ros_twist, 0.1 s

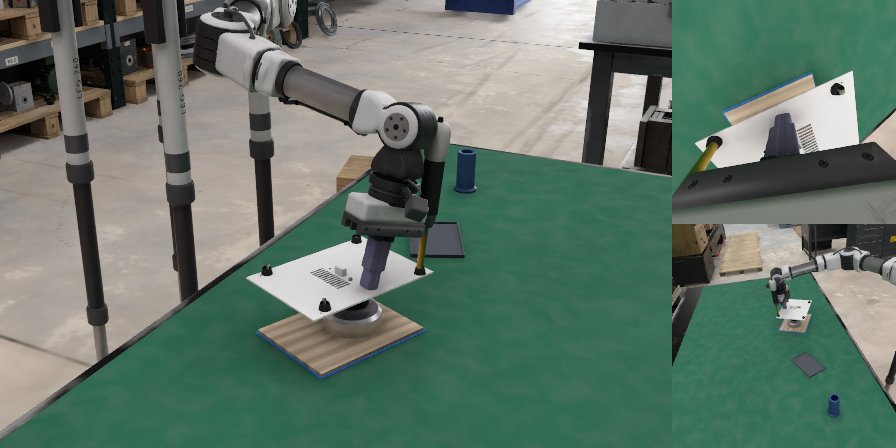R 691 -464 110, -13 -24 -96, -49 -83 27, 0. Base. Camera 1157 -1436 670, -43 81 -40, 88 47 -1

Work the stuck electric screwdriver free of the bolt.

twist: {linear: {x: 0.000, y: 0.000, z: 0.000}, angular: {x: 0.00, y: 0.00, z: 0.00}}
gripper: {position: 0.000}
cmd_vel: {linear: {x: 0.000, y: 0.000}, angular: {z: 0.00}}
